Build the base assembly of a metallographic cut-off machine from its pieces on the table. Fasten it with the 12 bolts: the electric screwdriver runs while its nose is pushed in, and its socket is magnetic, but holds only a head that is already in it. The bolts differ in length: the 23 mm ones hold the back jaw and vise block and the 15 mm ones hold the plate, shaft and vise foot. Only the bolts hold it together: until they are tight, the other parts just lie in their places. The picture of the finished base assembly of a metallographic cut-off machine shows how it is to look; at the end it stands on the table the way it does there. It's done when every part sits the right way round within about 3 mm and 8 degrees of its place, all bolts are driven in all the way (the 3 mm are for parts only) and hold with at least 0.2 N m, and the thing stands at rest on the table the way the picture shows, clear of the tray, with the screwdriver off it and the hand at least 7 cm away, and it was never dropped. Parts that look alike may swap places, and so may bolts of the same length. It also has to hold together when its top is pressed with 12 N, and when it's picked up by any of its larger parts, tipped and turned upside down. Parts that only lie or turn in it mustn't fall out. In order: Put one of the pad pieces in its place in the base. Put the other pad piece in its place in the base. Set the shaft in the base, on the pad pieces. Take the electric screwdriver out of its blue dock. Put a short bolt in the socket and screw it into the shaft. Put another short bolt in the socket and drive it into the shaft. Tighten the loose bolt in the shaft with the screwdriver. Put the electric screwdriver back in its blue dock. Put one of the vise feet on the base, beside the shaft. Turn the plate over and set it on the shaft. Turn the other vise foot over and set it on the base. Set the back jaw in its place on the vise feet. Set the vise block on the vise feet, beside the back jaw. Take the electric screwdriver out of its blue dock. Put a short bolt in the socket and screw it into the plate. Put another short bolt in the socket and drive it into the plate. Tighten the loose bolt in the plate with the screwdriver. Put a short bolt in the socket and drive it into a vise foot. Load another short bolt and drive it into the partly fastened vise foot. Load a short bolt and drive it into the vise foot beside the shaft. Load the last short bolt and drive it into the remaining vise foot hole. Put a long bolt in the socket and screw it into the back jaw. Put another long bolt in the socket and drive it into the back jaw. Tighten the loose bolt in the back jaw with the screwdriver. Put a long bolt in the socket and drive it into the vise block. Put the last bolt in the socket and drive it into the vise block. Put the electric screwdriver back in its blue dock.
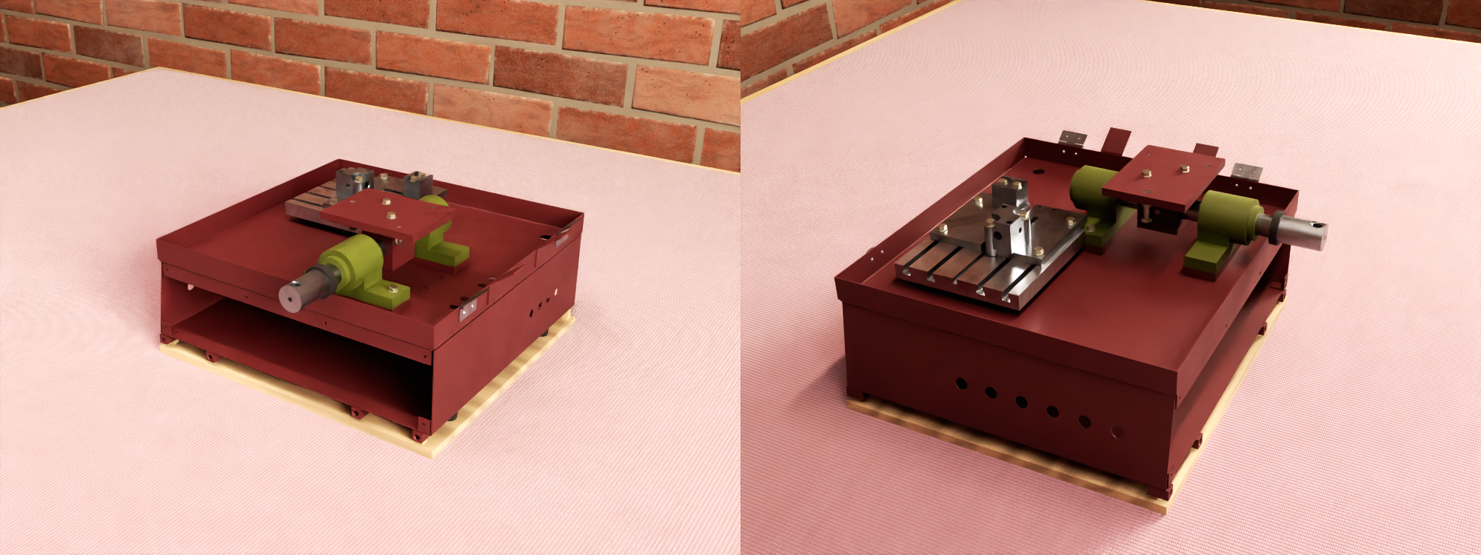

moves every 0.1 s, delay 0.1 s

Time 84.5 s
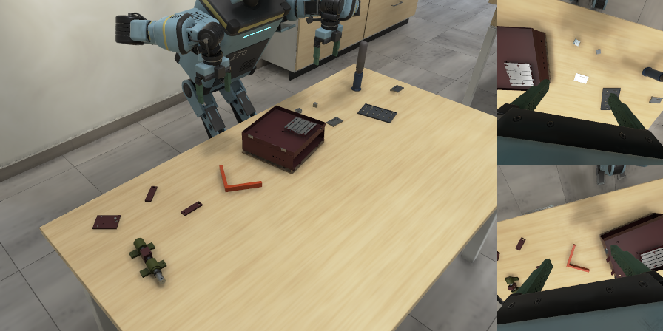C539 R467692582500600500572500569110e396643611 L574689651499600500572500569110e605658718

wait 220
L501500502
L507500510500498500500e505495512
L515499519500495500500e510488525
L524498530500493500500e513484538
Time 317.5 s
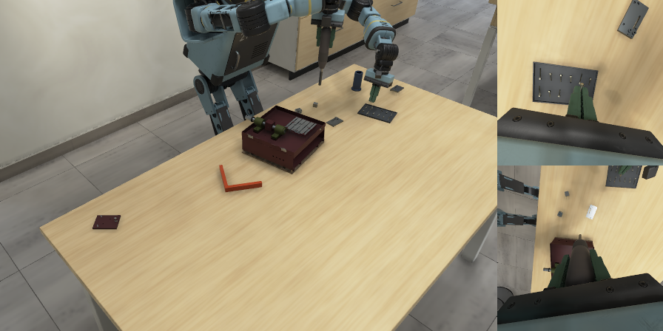C539 R568667633499600500596501472036e501629598 L629742661482597484422496562002e622668742

L450482477479503520500
L449482478479503520500
L448482477478502520500
L449482476478502520500
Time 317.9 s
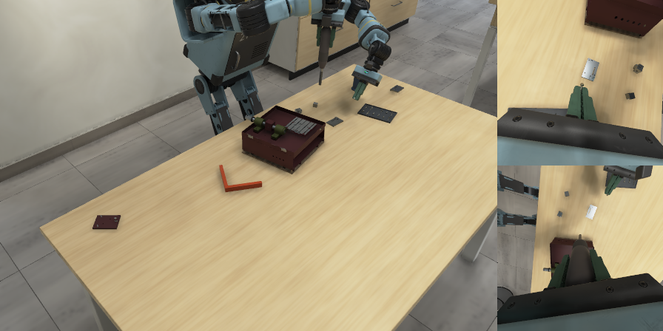C539 R568667633499600500596501472036e501628599 L607734651455579457426494567002e621673748

L452482477478502520500e490525504
L453481478478502519500
L452480479478501519500
L454481481479501518500
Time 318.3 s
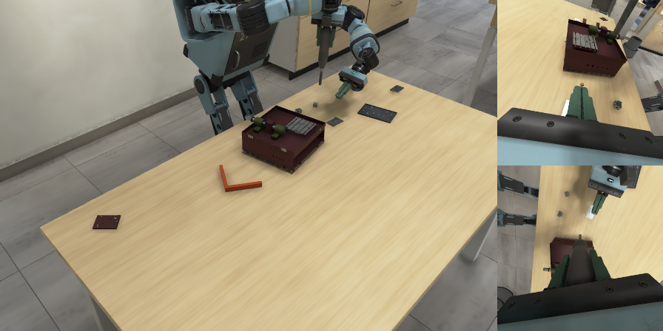C539 R568667633499600500596501472036e501628599 L586725641436545439429495571002e617684750

L457480482480501517500
L466483486484501514500
L476488490488500510500
L487494494494500505500
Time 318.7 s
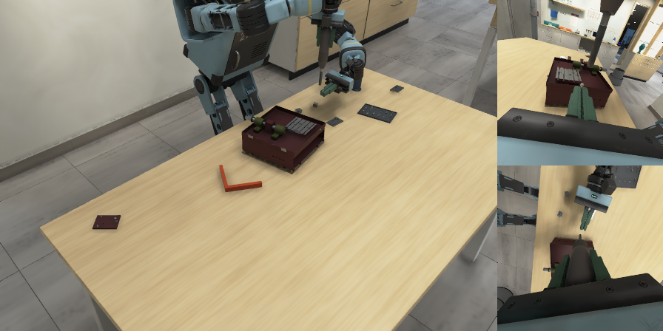C539 R568667633499600500596501472036e501628599 L570717634428513432431499572002e608699748

L495498498498500502500
L500500500
hold
hold
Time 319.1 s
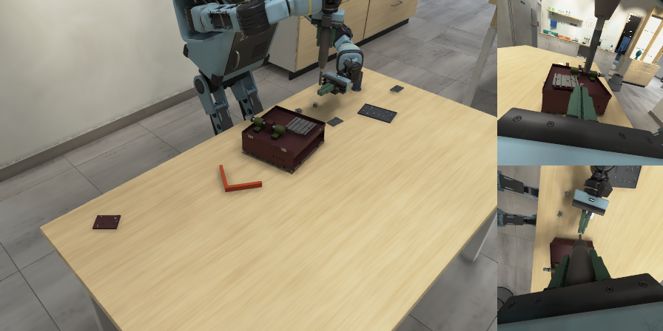C539 R568667633499600500596501472036e501628599 L568717633428508431431499572002e605703748

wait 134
R500500501
R500502502
R501505502
R502507501
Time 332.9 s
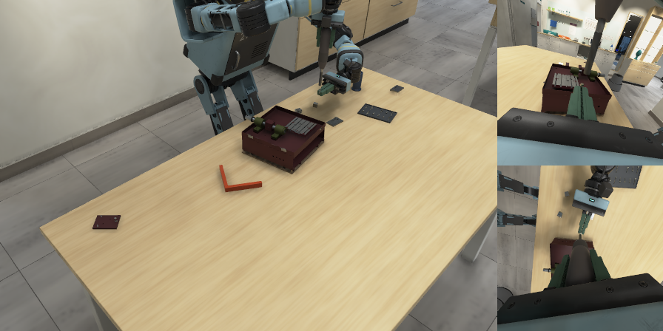C539 R568668634499600500596501472036e501629599 L568717633428508431431499572002e605703748

R502507500
R501506500
R500505500 L500499500
R500504500
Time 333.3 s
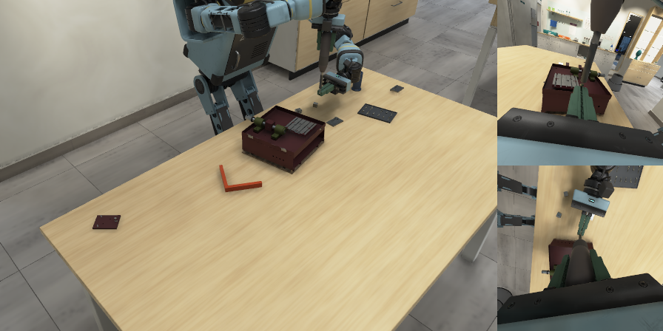C539 R569672634499600500596501472036e502631598 L568717633428508431431499572002e605703748

R500503500
R499503500
R499506500e498500499
R499509500
